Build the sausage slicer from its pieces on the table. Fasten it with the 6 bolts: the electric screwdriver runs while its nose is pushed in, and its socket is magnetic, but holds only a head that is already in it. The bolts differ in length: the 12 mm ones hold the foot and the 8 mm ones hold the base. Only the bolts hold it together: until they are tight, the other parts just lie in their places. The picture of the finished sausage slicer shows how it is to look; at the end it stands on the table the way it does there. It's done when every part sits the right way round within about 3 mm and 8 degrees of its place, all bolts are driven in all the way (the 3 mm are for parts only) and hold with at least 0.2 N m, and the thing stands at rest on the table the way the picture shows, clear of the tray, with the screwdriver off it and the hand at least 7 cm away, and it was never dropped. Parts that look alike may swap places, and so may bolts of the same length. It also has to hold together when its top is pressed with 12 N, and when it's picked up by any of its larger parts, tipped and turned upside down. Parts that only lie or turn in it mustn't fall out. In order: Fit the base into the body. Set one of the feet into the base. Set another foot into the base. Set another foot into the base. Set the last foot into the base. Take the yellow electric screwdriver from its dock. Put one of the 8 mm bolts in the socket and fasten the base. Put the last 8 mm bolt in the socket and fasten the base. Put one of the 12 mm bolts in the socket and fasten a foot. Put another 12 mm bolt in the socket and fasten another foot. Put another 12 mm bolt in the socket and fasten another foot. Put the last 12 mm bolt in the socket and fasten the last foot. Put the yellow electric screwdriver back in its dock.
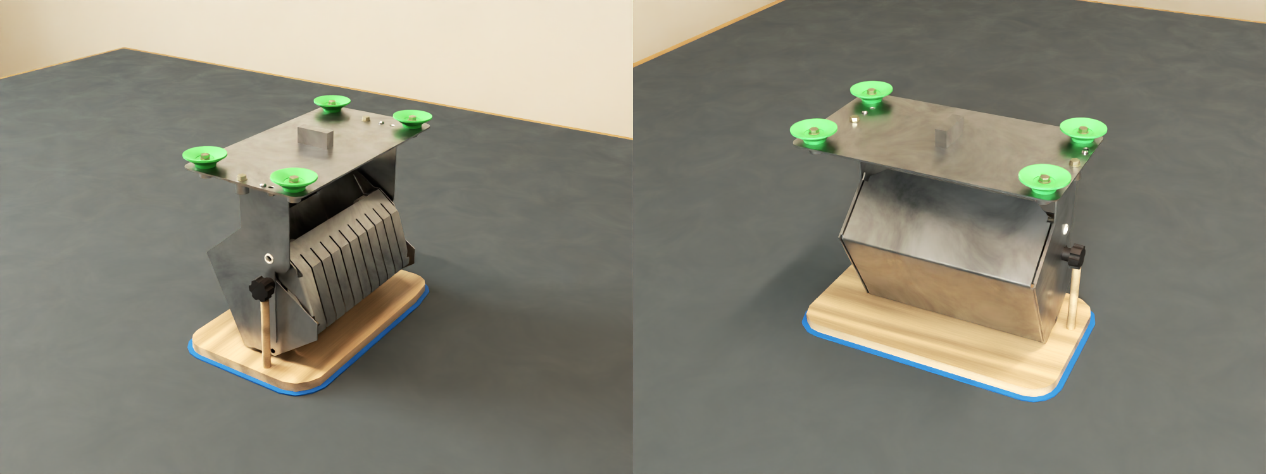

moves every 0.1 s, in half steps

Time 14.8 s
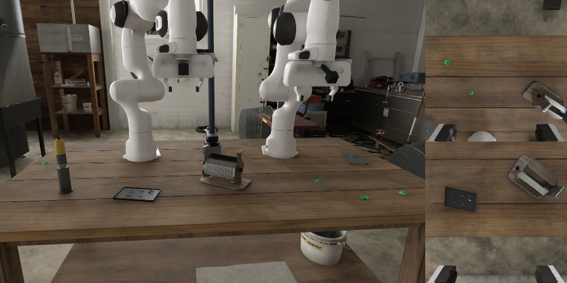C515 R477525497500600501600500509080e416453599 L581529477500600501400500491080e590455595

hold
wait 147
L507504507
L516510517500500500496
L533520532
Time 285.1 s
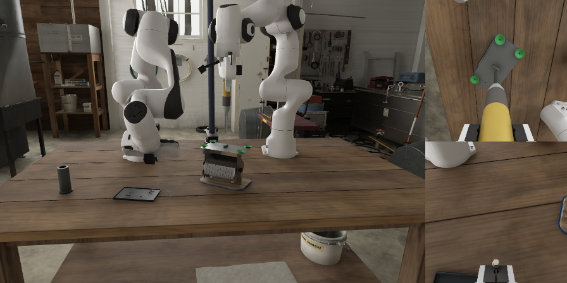C515 R448589510505574567600500493002e439467562 L514526525500600500492500600032e583453622

R522464524538572490500 L474490498500514500500
R523464522537572484500e476500486 L454482495500526500500
R523464518536572479500 L438474492500536500500
R524464516532572475500 L418466495500546500500
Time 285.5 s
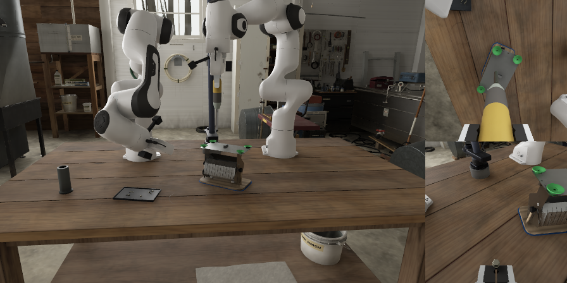C515 R454581516554549568579500438002e434467559 L503522524500600500514500599032e581453616

R524462514529572472500 L406462495500552500500
R522462514525572470500 L402464492500554500500
R524462514520570467500 L404468491500552502500
R528460515514570466500 L410476493500542502500
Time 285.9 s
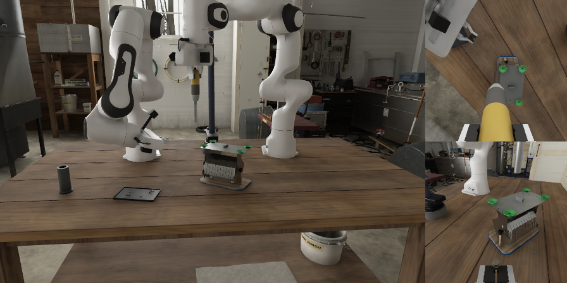C515 R459574518587527542543499410002e424462564 L485515522500600500548500588032e576456602

R532460513511564467500 L418486495500530502500
R541466509508546477500 L438498496500516500500
R550476506504526487500 L460502498
R546484505501510494500 L482502499
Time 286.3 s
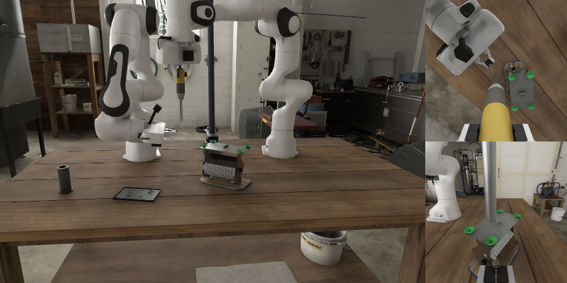C515 R469566520599508510510500400002e418458573 L471514521500600500560499580032e570460591

R532490505
R518494503
L500498500
R500502500500502500500
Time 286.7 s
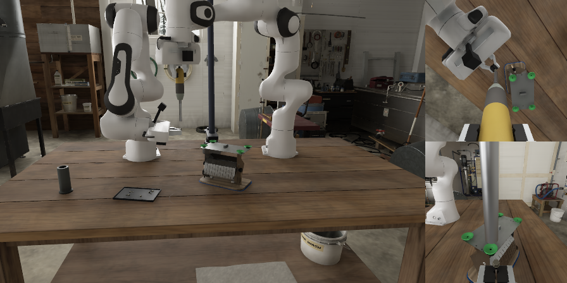C515 R472565521599508509509500400002e418457575 L471514521500600500560500580032e570460591

hold
hold
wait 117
L500504500
L500514500
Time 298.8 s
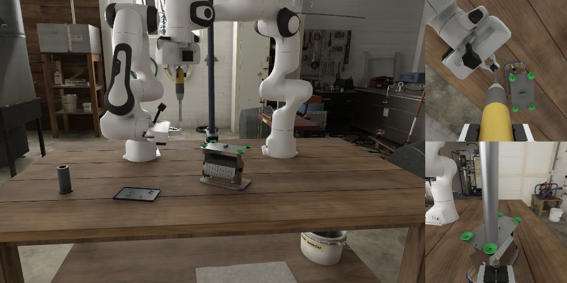C515 R472566521599508508508500400002e418457575 L471514521500600500560500580032e570460590

L502524498
L503526496
L503522496
R500498500 L500514498
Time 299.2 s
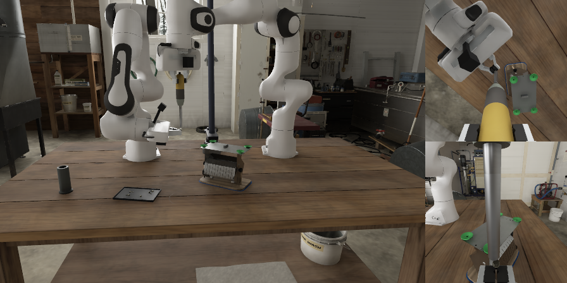C515 R472566521599508508508500400002e418457575 L471520521500600500560500580032e570460590

L500508500
L500506500
L498504500
hold
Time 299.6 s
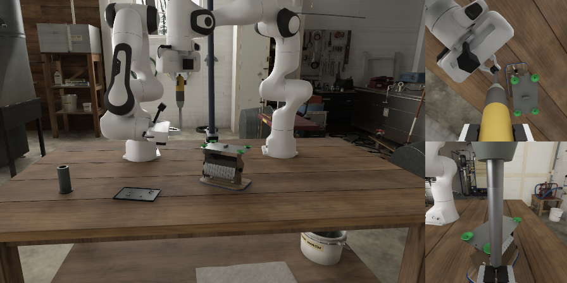C515 R472566521599508508508500400002e418457575 L471521521500600500560500580032e570460590

L498500500
L498500500
hold
L498500502
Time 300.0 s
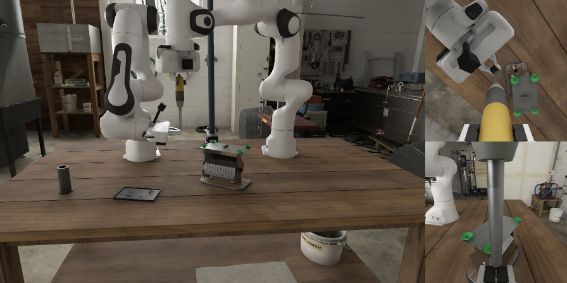C515 R472565521599508508508500400002e418457575 L471521521501600500560500580032e569461589

R500500500499500506500 L498500502500496502500
R498500500497500516500 L498500500500488502500
R498498500496500522500 L500498500502474502500
R496498499498500522500 L500498498502458502500
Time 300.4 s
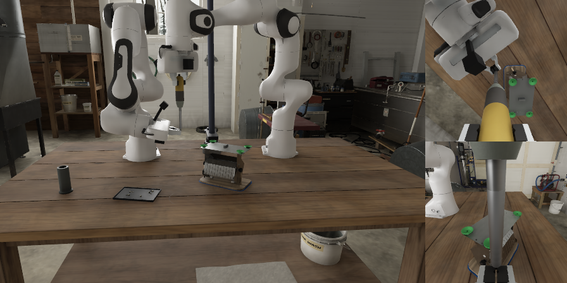C515 R471566521598519508509500400002e414455580 L471521521500600500548500588032e569461589

R498498500499500516500 L500498500500450502500
L500500500500450500500
R500500500 L500500500500450500500
L500500500500450502500
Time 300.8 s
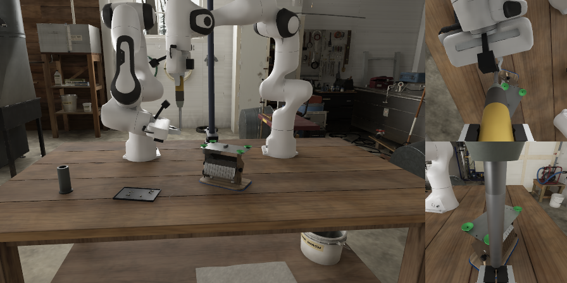C515 R471566521597524508509500400001e411454584 L471521521500600500510500599032e569460590

L500500500500450502500
L500500500500452500500
L500500498500452500500
L500500498502450502500
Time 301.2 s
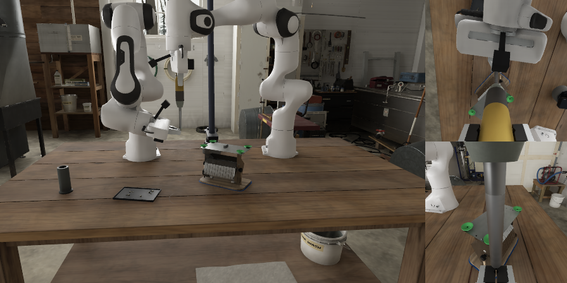C515 R471566521597524508509500400001e412454584 L471521521500600500473500596032e569460590

L500500500500450500500
L498500500500450500500
L498498500500450500500
L500496498502448502500
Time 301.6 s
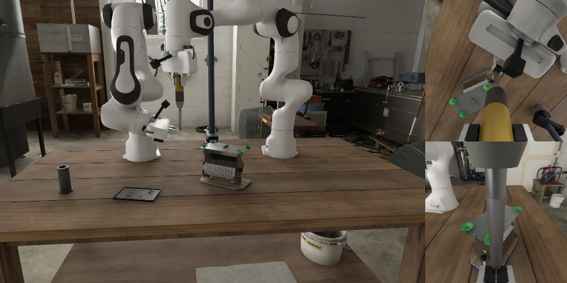C515 R471565521597524508509500400001e411454584 L471521521500600500442500582032e568460590

L500498500500446502500
L498498502500448502500
L500498502500478500500
L500498500500518500500
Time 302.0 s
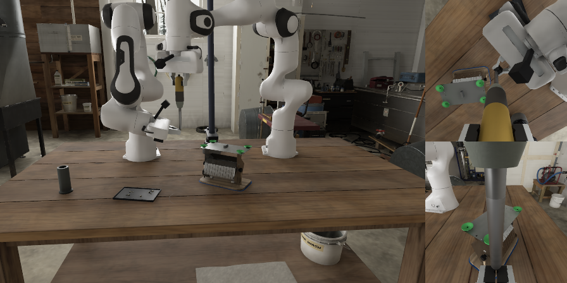C515 R471565521597524508509500400001e411454584 L471521521500600500419500559032e568460591

L500498500500540502500
L500498500500544500500
L500498500500544500500
L500498502500544500500
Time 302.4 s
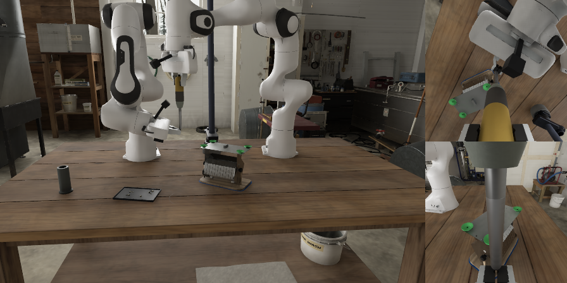C515 R471565521597524508509500400002e411454584 L471521521500600500446500584032e569460591

L500498500500532500500
hold
hold
hold
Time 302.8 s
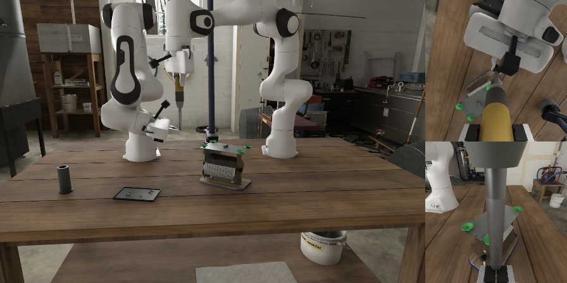C515 R471565521597524508509500400001e411454584 L471521521500600500454500589032e569460591

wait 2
R500502500500500500515
R500502500500500500506
R500500500
R500498500500500500494 L500496500
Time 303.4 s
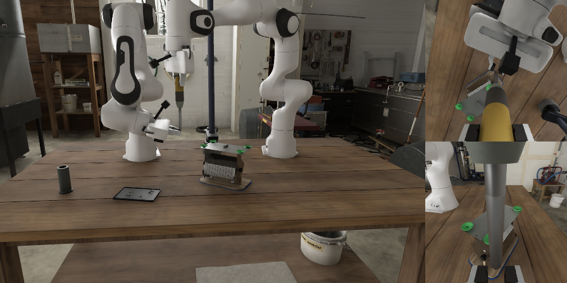C515 R471566521597524508509500400015e412454583 L471521521500600500454500589032e569460591

L502492500
R500500500500500500503 L504486501500502500500
L506484501
L510486502
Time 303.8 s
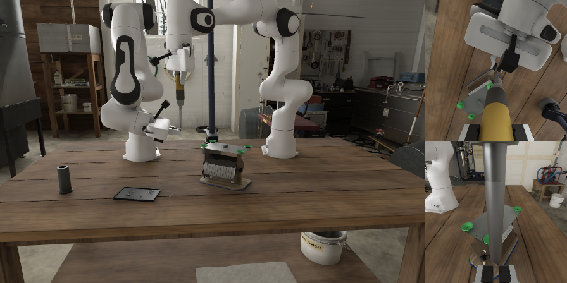C515 R471566521597524508509500400006e412454584 L471519521500600500455500589032e569460591

L512492502
hold
L502500500
hold
